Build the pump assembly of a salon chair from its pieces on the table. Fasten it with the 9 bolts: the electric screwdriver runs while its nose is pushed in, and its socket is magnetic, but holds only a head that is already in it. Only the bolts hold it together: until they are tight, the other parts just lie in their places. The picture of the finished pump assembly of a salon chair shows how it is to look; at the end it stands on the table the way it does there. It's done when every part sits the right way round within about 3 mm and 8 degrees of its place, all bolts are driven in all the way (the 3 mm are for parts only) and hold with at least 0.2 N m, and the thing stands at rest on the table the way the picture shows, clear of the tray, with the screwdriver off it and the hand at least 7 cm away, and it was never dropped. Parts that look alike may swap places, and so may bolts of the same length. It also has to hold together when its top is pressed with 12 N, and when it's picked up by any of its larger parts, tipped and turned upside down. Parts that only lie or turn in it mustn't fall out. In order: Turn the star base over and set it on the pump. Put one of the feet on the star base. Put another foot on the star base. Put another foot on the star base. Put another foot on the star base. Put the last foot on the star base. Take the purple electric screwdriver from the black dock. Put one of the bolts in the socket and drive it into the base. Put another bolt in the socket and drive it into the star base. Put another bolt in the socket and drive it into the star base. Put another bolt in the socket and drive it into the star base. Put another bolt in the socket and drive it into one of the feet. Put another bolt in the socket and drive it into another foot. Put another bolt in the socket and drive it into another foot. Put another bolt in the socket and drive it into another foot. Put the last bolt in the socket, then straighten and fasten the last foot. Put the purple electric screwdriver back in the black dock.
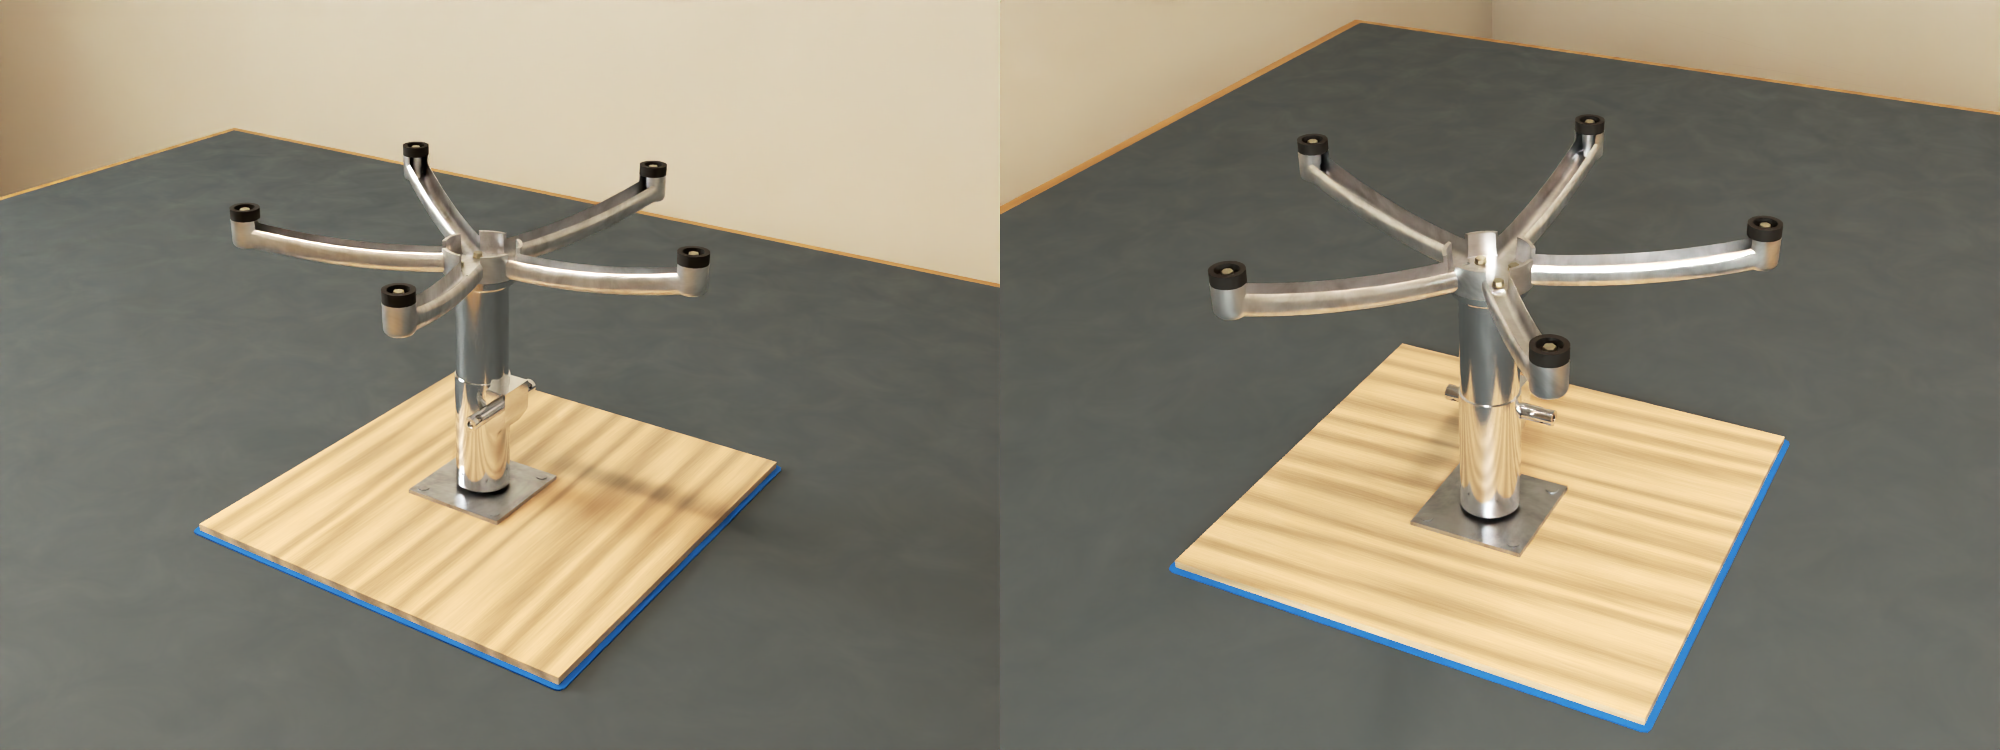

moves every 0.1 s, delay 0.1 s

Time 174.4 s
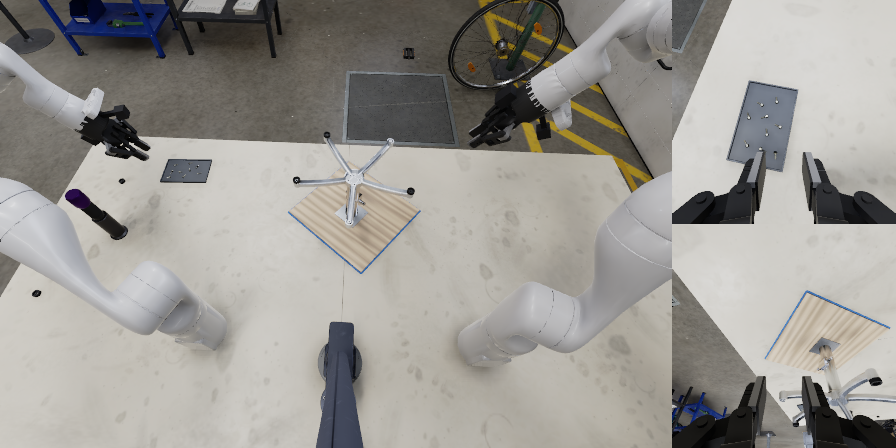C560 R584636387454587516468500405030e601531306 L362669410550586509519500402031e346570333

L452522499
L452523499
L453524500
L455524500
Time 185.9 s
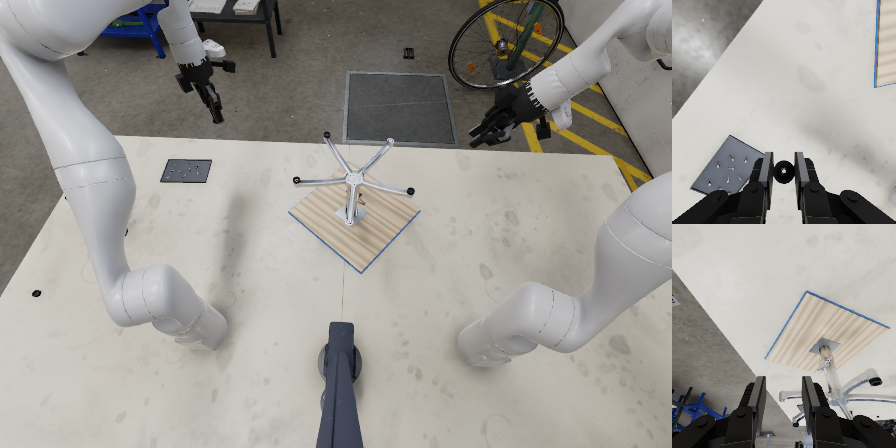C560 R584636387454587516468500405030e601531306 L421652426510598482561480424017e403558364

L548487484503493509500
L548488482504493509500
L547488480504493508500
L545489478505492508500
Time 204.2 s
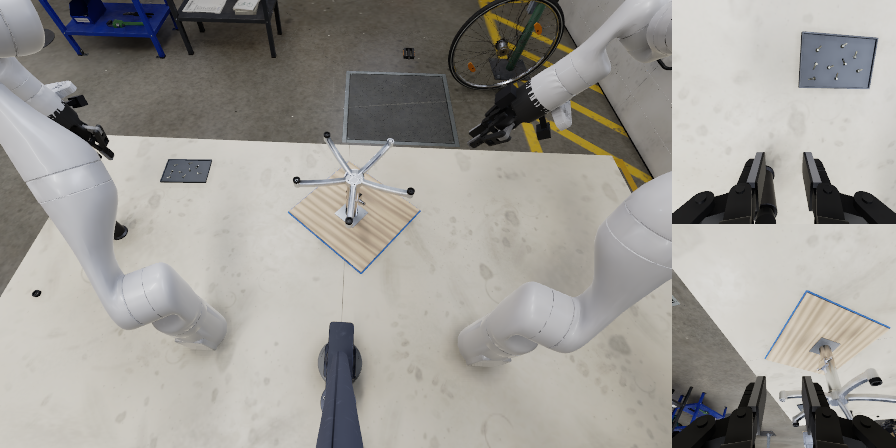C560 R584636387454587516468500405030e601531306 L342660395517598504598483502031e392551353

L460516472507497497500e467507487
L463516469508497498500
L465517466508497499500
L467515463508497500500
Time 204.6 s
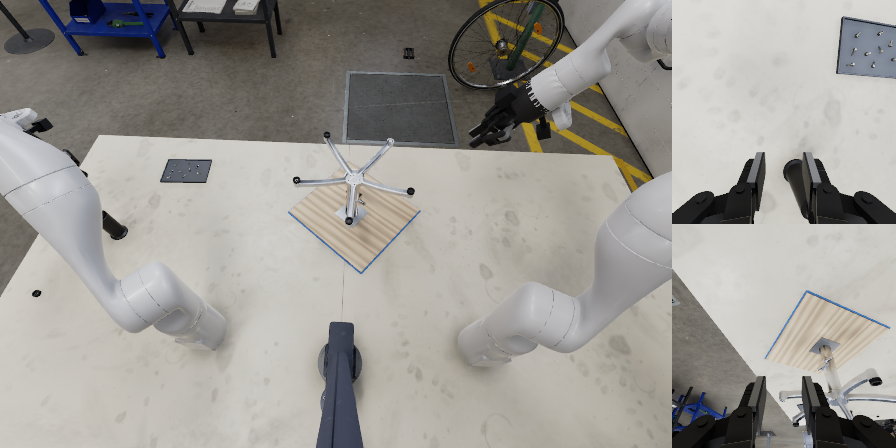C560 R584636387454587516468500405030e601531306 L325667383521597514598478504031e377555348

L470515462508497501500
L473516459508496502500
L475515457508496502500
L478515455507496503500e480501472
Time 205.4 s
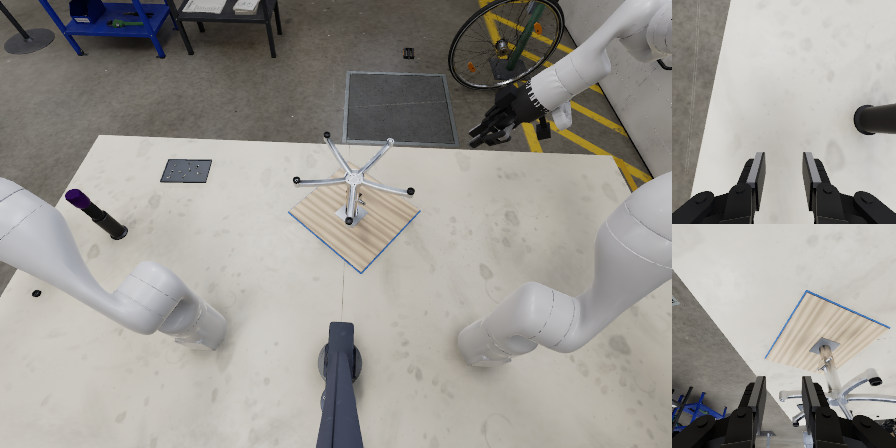C560 R584636387454587516468500405030e601531306 L304681346512592537598484509031e356556324

L495514450505495507500e491498466
L499514450505495507500
L502514449505495507500
L505513455504496507500
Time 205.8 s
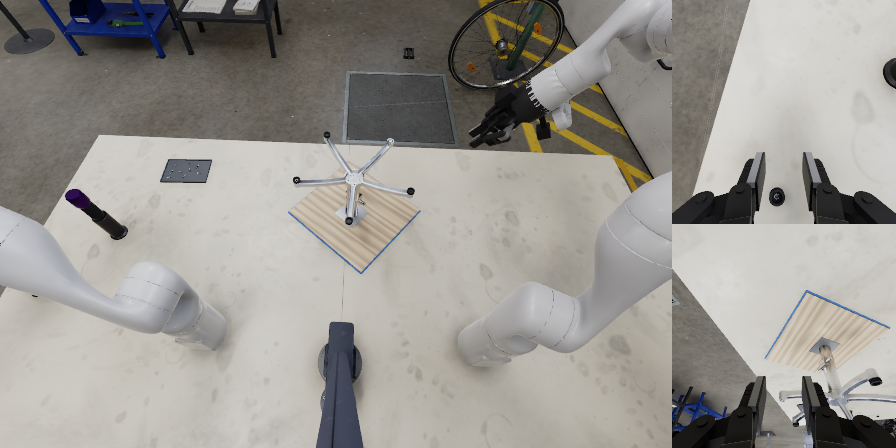C560 R584636387454587516468500405030e601531306 L302687324500589545599492515031e351555309

L506510463503496506500
L505507473502497504500
L504505482502498502500
L502503492501499501500
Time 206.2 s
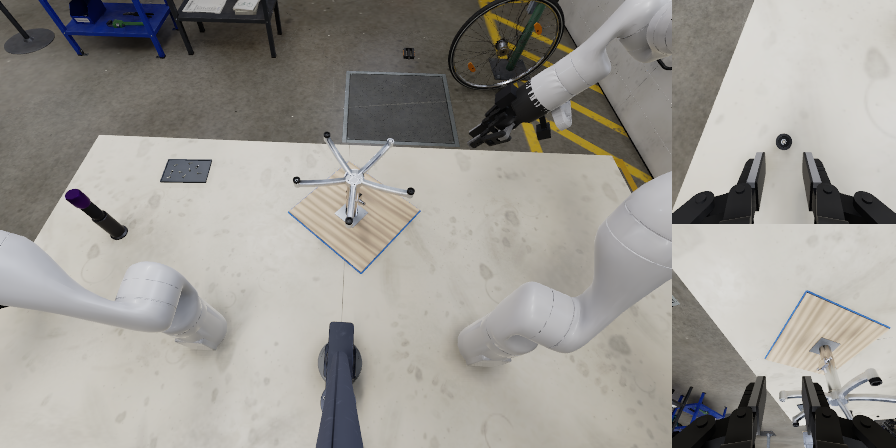C560 R584636387454587516468500405030e601531306 L304691310491587549598499519031e349555294

hold
L500499501
hold
hold
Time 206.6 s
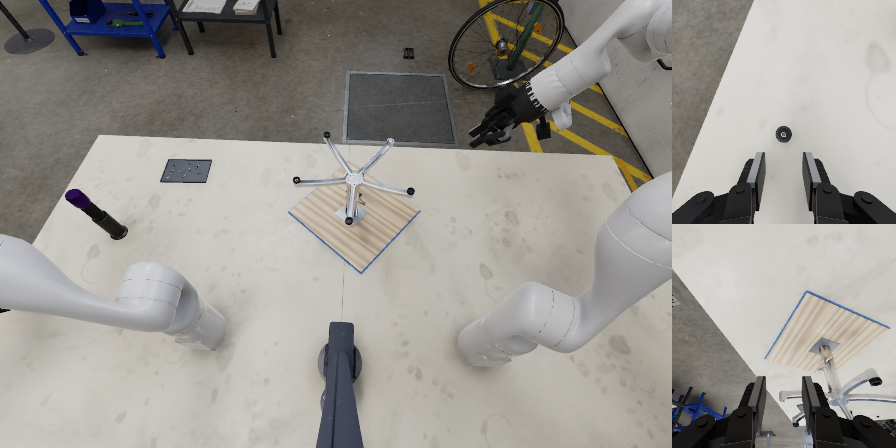C560 R584636387454587516468500405030e601531306 L305691309490586550598499520031e349556292

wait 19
L499501502
L499503504
L498506509
L497508514
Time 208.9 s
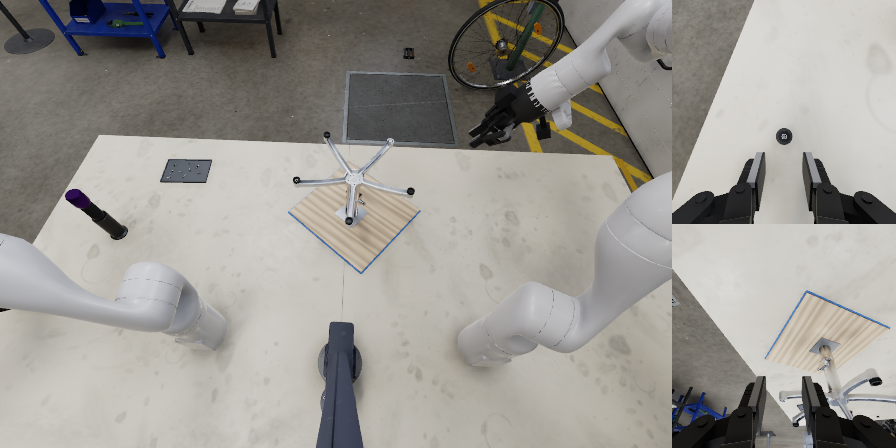C560 R584636387454587516468500405030e601531306 L304692310490586550598499520031e348556292

L497510516
L497512514
L498511510
L499509507
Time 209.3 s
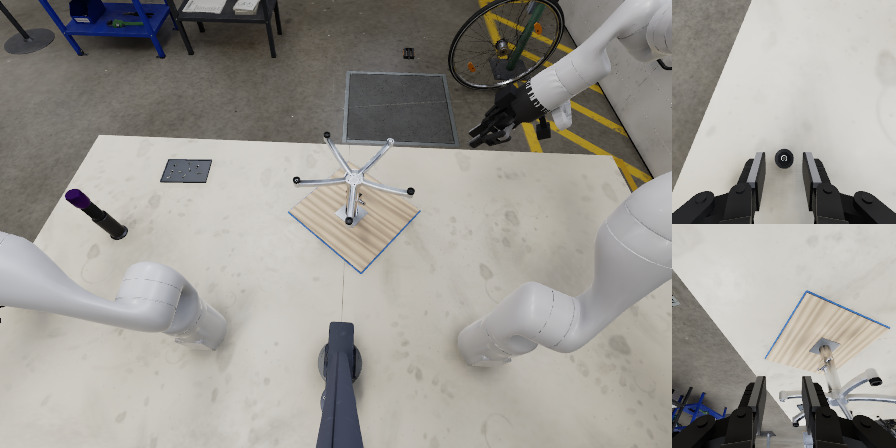C560 R584636387454587516468500405030e601531306 L303696315491586549598499520031e346559295

L499506503
L500505501
hold
hold
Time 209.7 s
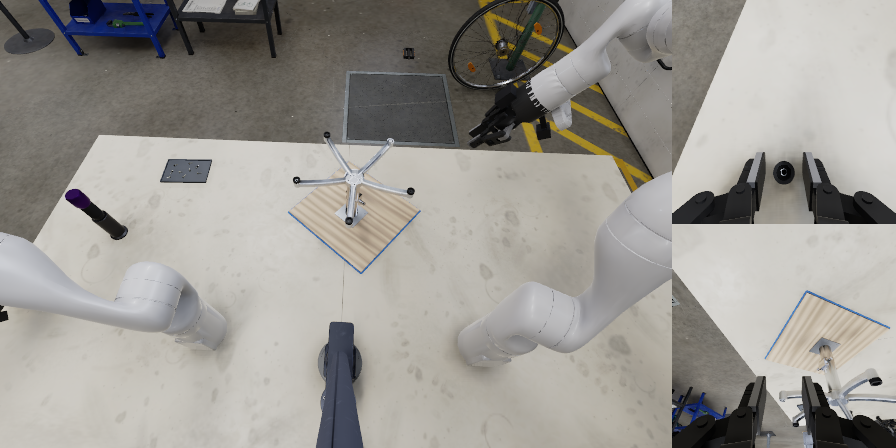C560 R584636387454587516468500405030e601531306 L303699317491586550598499520031e344561295

hold
L500500500500500500468
hold
hold
hold
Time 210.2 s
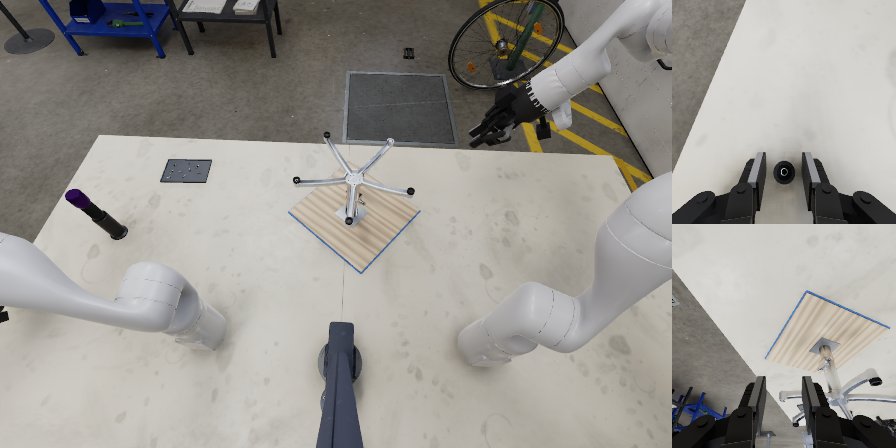C560 R584636387454587516468500405030e601531306 L303699317491586550598499520022e344561295

hold
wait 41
L500499500
L500496501
L499490505500501500500
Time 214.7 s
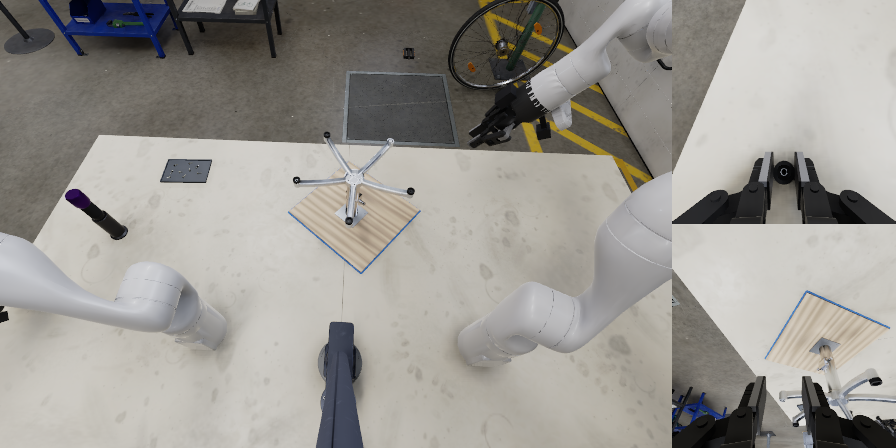C560 R584636387454587516468500405030e601531306 L303699317491586549598499520017e344561295

L498484512499503500500
L497479520499504499500e512489521
L496473529499505499500
L498470537499507499500
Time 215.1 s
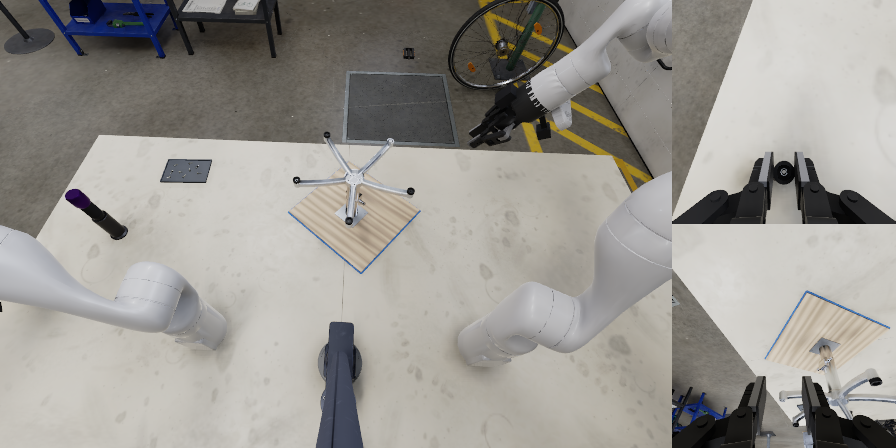C560 R584636387454587516468500405030e601531306 L302693322493587549599499517017e348557300

L500470543499508498500
L503472545498508498500
L506472546498509498500
L510473546499509499500
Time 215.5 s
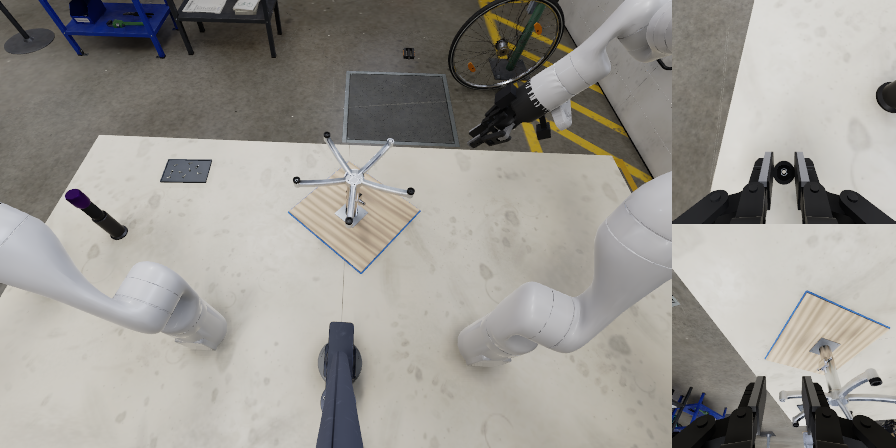C560 R584636387454587516468500405030e601531306 L302680339500588548600497506017e356552311

L512474546499508499500
L516476546499508499500
L520477546498508499500
L523479544498508499500e521493521
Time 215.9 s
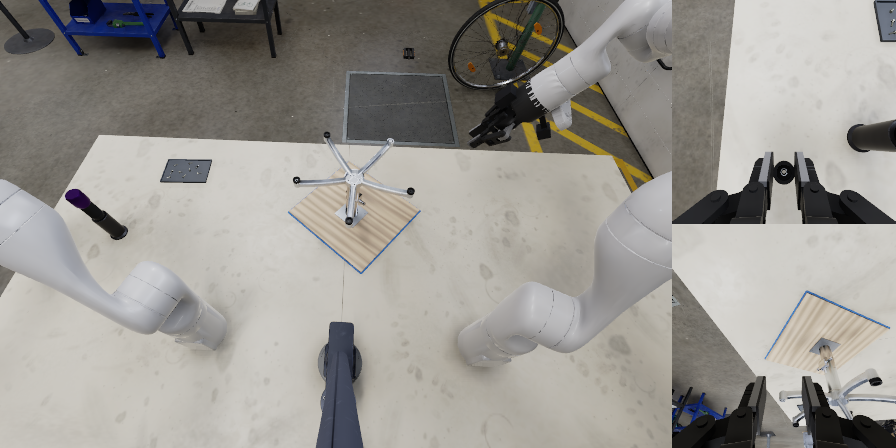C560 R584636387454587516468500405030e601531306 L308669359507589546600495494017e364548319

L527480543499508499500
L529481541499508500500
L532482540499508500500
L533483540499508500500
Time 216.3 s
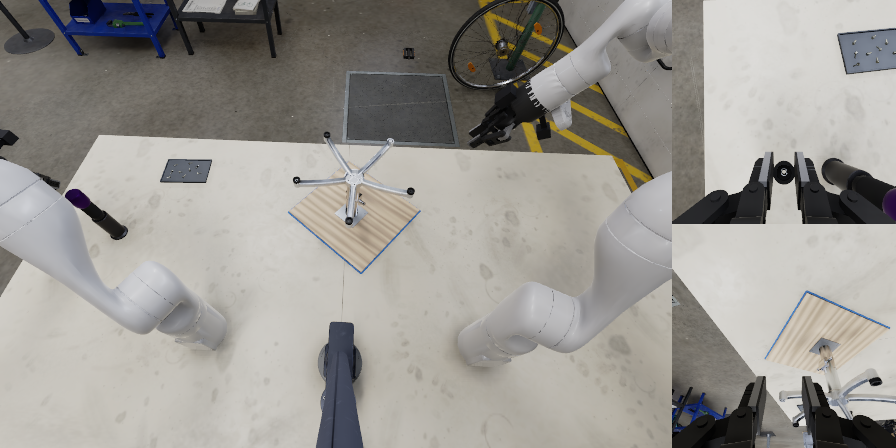C560 R584636387454587516468500405030e601531306 L319660378513590542598494482017e373545327

L534485538499507500500
L537485537499507500500
L539486535499507500500
L540488533499507500500
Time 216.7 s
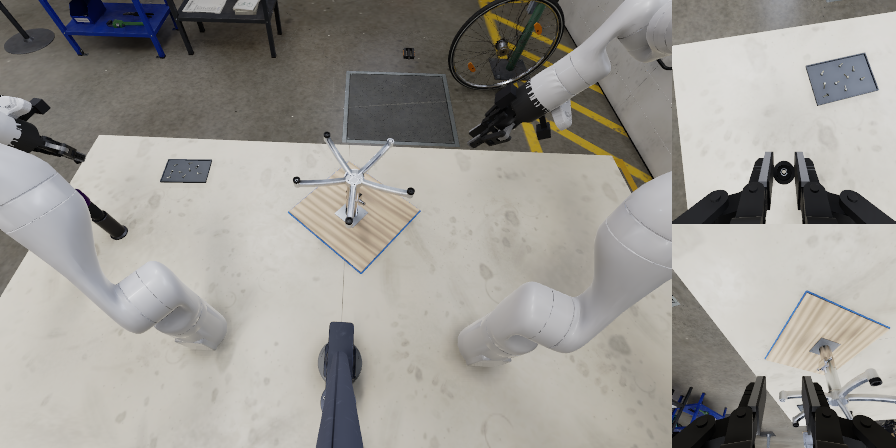C560 R584636387454587516468500405030e601531306 L334653394517590539596494471017e382543331

L541489532500507501500
L543490531500507501500
L544491529499507500500
L545491528499506500500
